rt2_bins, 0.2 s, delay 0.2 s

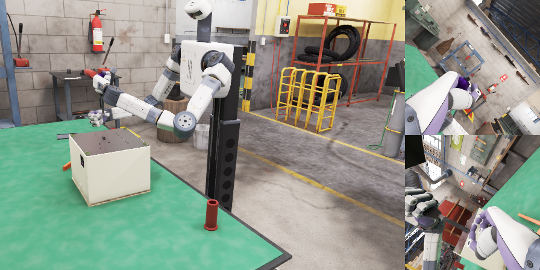R 560 2 224, -26 94 21, 96 27 1, 0, tips 18 39 106, 19 52 108, 6 43 68, -10 41 61, -21 40 55. L 519 -53 396, -57 -82 9, -82 55 -14, 0, tips 35 -64 102, 20 -38 67, 5 -37 67, -9 -33 63, -22 -31 60. Base. Camera 844 1512 655, -45 -83 -32, -89 46 5

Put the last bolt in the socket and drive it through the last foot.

0 127 128 128 128 128 128 255 128 128 128 128 128 128 128 128 128 128 128 128 128 128 128 128 128 128 128 128 128 255 128 128 128 128 128 128 128 128 128 128 128 128 128 128 128 128 128 128
